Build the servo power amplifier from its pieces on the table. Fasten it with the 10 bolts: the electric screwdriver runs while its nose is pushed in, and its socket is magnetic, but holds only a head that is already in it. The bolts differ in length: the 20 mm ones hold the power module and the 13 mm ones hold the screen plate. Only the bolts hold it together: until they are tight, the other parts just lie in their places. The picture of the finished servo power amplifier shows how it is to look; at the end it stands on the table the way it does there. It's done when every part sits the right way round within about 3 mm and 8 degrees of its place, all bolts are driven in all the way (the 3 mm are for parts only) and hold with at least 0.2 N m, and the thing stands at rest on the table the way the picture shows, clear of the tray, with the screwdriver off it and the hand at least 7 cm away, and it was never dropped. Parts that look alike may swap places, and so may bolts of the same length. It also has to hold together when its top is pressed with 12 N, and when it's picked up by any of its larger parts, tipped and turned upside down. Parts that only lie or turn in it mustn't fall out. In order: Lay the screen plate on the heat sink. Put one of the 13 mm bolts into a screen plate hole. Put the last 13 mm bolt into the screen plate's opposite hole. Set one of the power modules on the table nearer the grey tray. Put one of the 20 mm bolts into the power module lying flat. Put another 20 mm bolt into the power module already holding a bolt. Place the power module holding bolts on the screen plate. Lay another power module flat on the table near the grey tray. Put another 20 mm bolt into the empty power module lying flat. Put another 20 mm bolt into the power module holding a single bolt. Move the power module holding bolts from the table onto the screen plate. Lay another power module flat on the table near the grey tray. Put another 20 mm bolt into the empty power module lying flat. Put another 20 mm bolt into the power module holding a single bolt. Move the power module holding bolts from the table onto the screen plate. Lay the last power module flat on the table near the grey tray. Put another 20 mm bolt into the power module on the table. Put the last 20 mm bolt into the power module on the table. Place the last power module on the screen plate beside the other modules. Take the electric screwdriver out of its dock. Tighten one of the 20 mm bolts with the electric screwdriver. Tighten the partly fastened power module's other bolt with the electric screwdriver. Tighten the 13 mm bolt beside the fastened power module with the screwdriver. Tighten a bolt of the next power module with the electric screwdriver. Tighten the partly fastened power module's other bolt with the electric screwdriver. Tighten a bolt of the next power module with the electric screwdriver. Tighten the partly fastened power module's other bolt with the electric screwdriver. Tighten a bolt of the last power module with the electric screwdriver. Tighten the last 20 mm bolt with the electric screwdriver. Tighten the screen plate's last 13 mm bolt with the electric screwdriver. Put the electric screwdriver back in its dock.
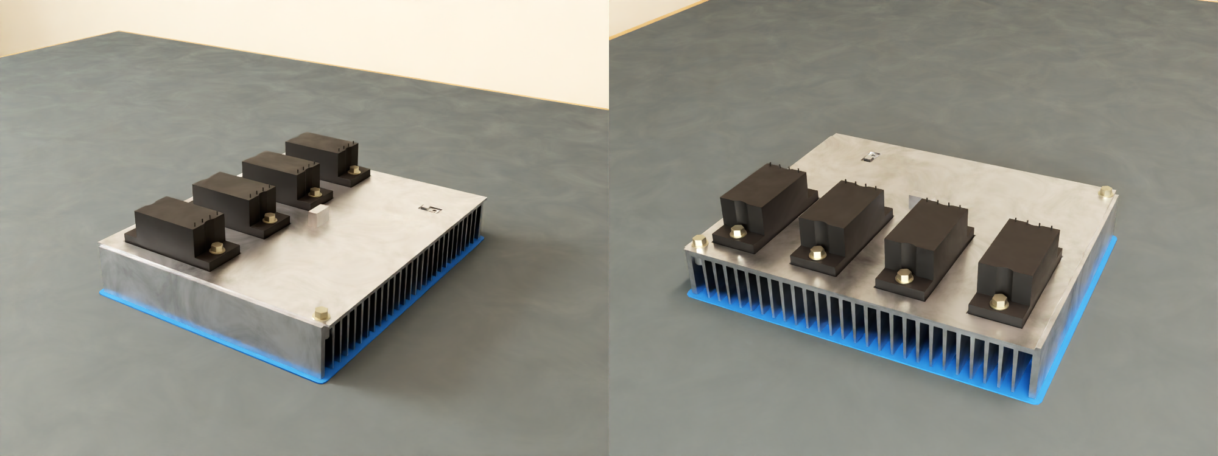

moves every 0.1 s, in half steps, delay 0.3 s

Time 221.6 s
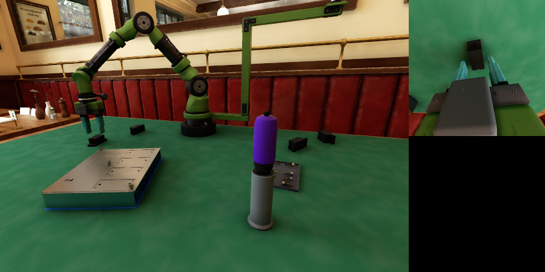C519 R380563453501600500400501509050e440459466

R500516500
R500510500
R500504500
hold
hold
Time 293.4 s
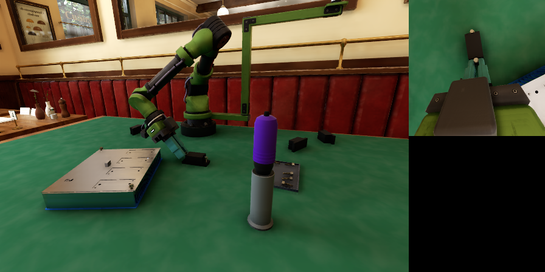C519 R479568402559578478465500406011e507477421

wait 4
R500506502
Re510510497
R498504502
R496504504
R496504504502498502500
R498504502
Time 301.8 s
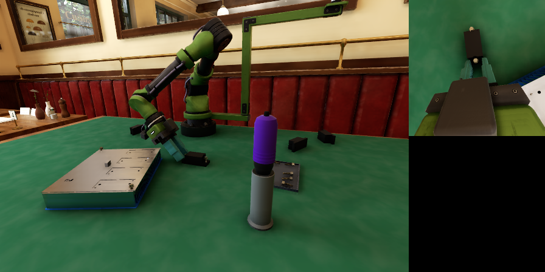C519 R479570402558579479465500406025e508478420

R498478502
R503470506500494496500
R515460511499486492540
R530456521495474486540
R548456532495462482540
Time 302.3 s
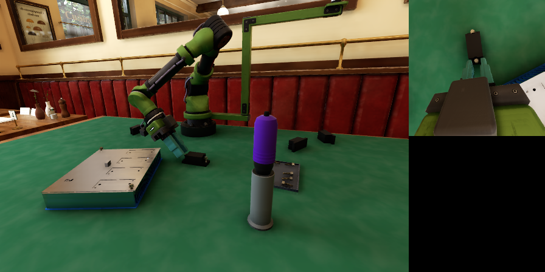C519 R479566402558579479466500406019e508476421

R555458541496450480540
R554464549493442481500
R546472554493438485500
R534478555493438489500
R518486554491436493500
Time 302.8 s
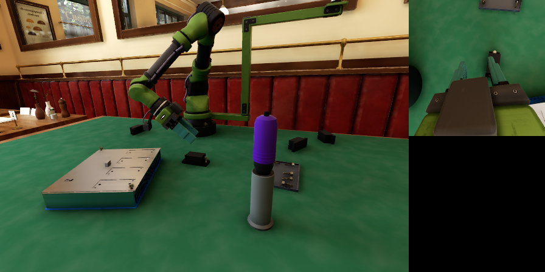C519 R489555410573568499499499400058e503465429

R508492551488436497500
R498496544488436499500
R489498539488436503500
R483500533486438505500
R478502524484438505500
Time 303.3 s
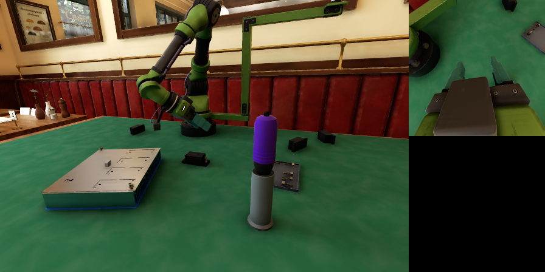C519 R495550425567565536556489418062e500458437

R473504516484438505500
R471506508484438505500
R470508498483438507500e496486522
R469508487483438507500
R470508477482438505500e492488519
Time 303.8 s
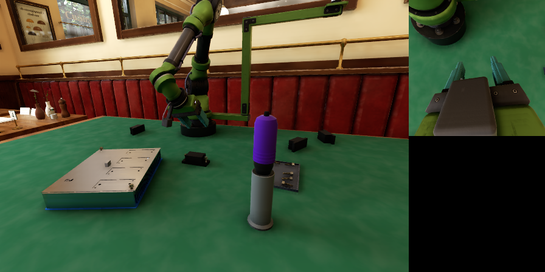C519 R489551432535574557592483466062e503454443

R472508470482438505500
R477508460480440502500
R484510455480438500500e493492513
R490510447480438500500
R499508440478440498500
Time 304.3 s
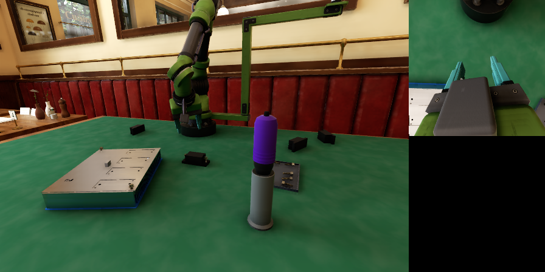C519 R481553426497585553596487526062e502451449

R509508435478440494500
R520510429479442488500
R527512434479446484500
R533514444481454484500
R529512458485466487500
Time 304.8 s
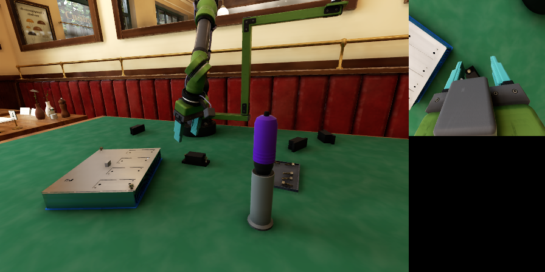C519 R481555410476593526565495576062e502449452

R520508474491478489500
R509504487495488494500
R502500494
hold
R500500500
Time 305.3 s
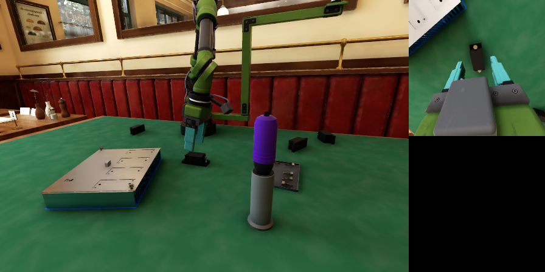C519 R488558398482598507535500594062e501449451

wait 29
R500500500500500500488
R500504500
R502512502
R502524502500502500500
R502536502500502498500
R502538502500502498500
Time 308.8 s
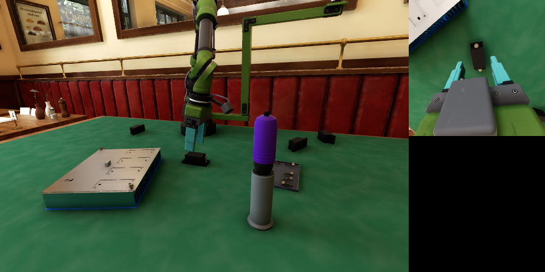C519 R488559397483598506535501594062e501449451

R502534502500502500500
R500526502
R500520502
R500512500
R500508500
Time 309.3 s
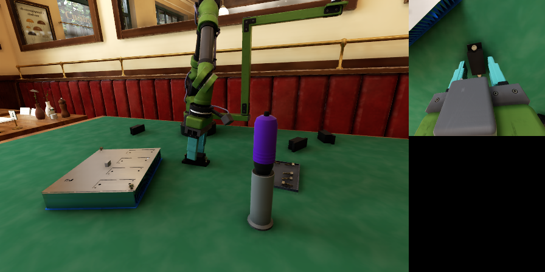C519 R489567398483598506536500593050e503452446

hold
hold
hold
hold
hold
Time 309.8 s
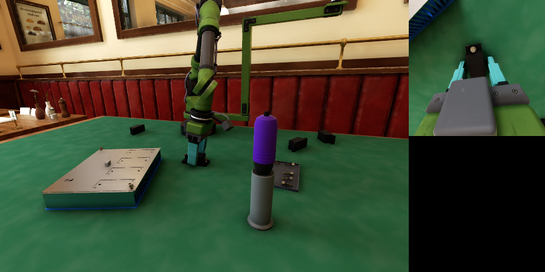C519 R489570398483598506536500593050e503454444

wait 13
R500500500500500500460
R500500500500500500460
R500500500500500500460
hold
R500500500500500500460
R500500500500500500467
hold
hold
hold
hold
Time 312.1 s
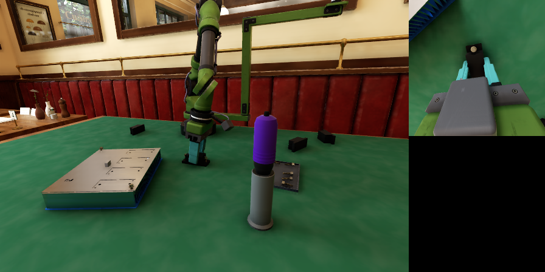C519 R489570398483598506536500593033e503454444

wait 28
R498496500
R498488500
R498478500
R498468498502498500500
R498462496502494498500
R497462492502484496500
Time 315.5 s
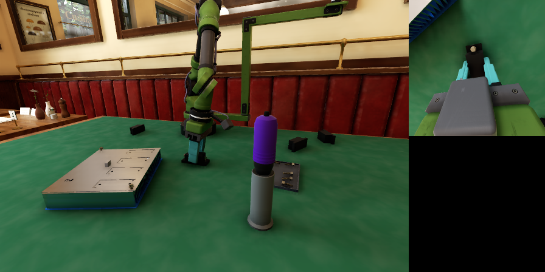C519 R488569398483598506536500593033e503453444

R491466483504470494500
R486470477507454493500
R482476472509444491500
R482480470509438491500
R482484470507436491500
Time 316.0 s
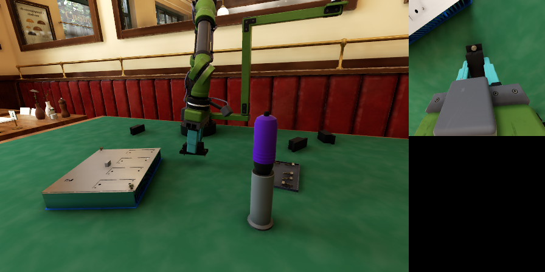C519 R487560396485599507524497597033e499450449

R480484470507436489500
R478486472505436488500
R478488472505434488500
R478488472503434490500
R476490470503436490500
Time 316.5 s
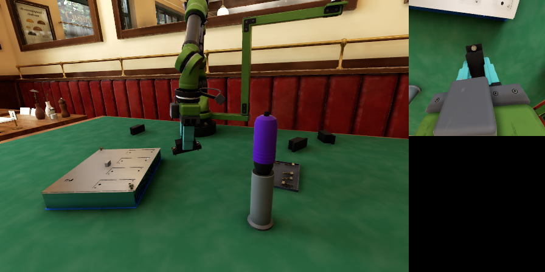C519 R482555388491599507467490594033e493451446

R475492468501436490500
R475492468501434490500
R475492468501434490500
R472492470499434490500
R472494470497434490500
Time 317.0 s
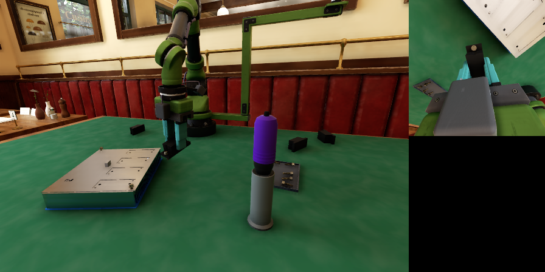C519 R476552380497600506418494557033e486453442

R470494469497436490500
R468494469497436492500
R468496469495434492500
R468496471493434491500
R468496473493436491500
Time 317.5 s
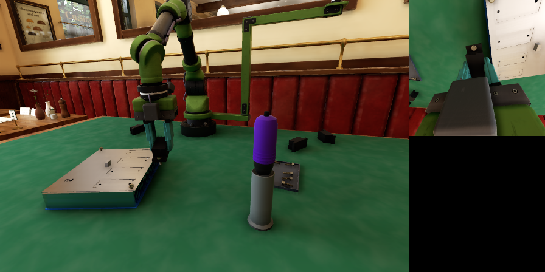C519 R469550372503600505400503499033e478457437

R466498473493436491500
R464498471493434493500
R462498471491434493500
R464500471489436493500
R464502471489436493500
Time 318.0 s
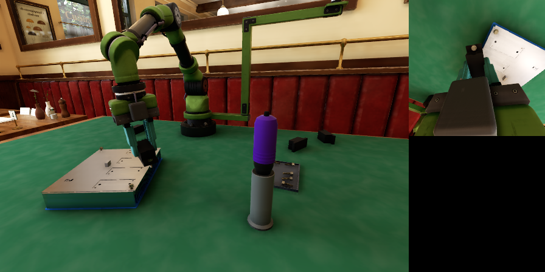C519 R460549364509600504420509441033e468463433

R464506473489436493500
R464510475488440495500
R470514479488450495500
R477518486492464497500
R485518491494478500500
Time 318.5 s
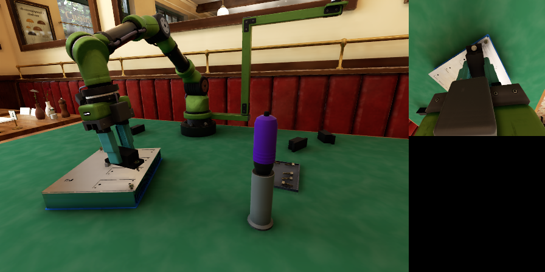C519 R450549356514599501469506405033e459472428

R494514496498490500500
R498508498500496500500
hold
hold
hold
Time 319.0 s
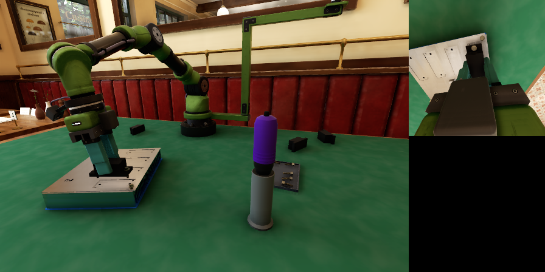C519 R444554352516599500499500400033e454478426

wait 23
R500500500
R500504500500500498500
R502506500
R502510500
R502514500
R502516500
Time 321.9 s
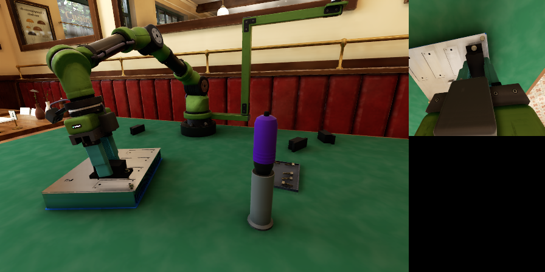C519 R444555352517599500499500400033e454479425

R502516500
R500512500
R498508500
R498504500500500498500
hold
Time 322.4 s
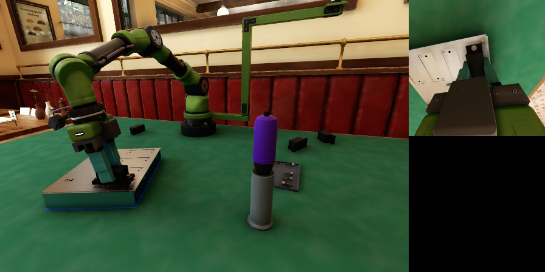C519 R445559352517599500499500400033e454480425

hold
hold
hold
hold
hold
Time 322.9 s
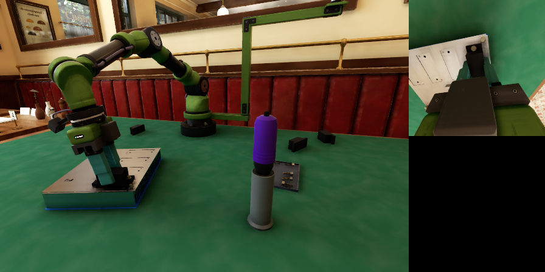C519 R445559352518598500499500400033e453481424

R500500500
R500502500
R500504500
R500506500
R500508500
R500508500
R500506500
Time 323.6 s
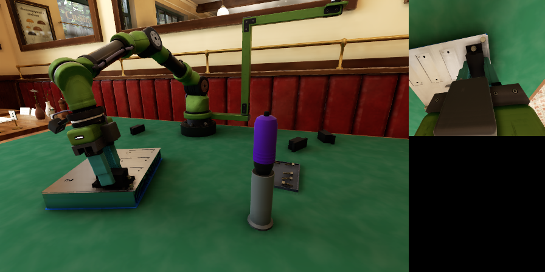C519 R445560352518598500499500400033e453481424

R500508500
hold
hold
hold
hold
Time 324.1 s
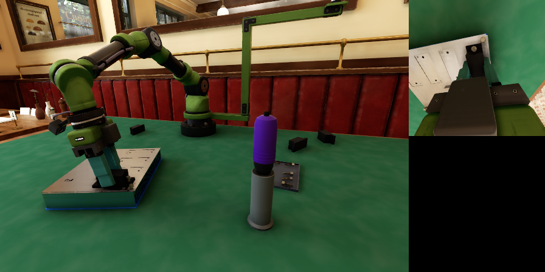C519 R444561352518598500499500400033e453481424

hold
hold
hold
hold
hold
hold
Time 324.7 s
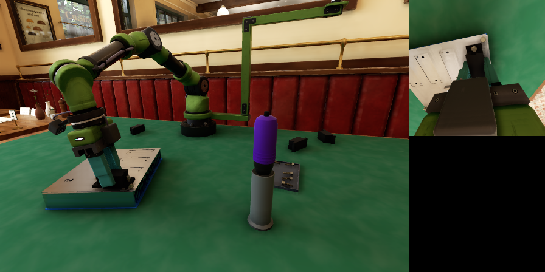C519 R444561352518598500499500400033e453481424

hold
hold
hold
hold
hold
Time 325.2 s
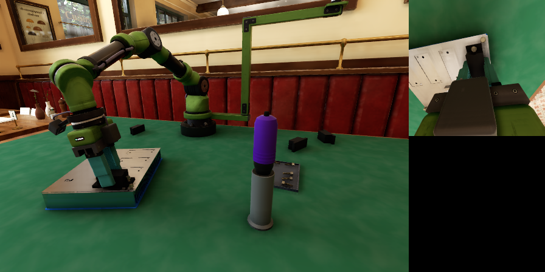C519 R444561352518598500499500400033e453481424

hold
hold
hold
hold
hold
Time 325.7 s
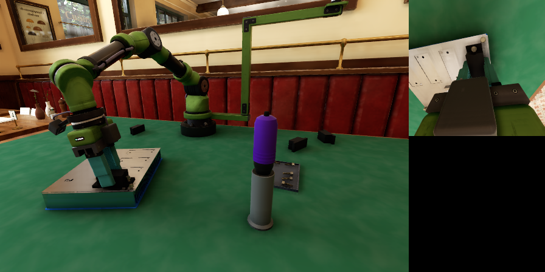C519 R444561352518598500499500400033e453481424

hold
hold
hold
hold
hold
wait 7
